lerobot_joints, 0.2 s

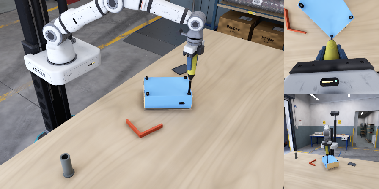R joints -23 54 50 1 75 20, 721 281 266, 0 2 -100, -4 100 2, 37. Torso joints 532. Base. Camera 1318 -759 978, -53 60 -60, 75 66 0
{"j1.pos": -22.7, "j2.pos": 54.4, "j3.pos": 49.9, "j4.pos": 1.1, "j5.pos": 75.3, "j6.pos": 19.9, "grip.pos": 34, "t1.pos": 531.7, "forward.pos": 0.0, "left.pos": 0.0, "turn_left.pos": 0.0}

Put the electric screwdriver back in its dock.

{"j1.pos": -20.9, "j2.pos": 49.9, "j3.pos": 53.7, "j4.pos": 0.2, "j5.pos": 76.2, "j6.pos": 18.4, "grip.pos": 25, "t1.pos": 532.2, "forward.pos": 0.2, "left.pos": 0.0, "turn_left.pos": 0.0}
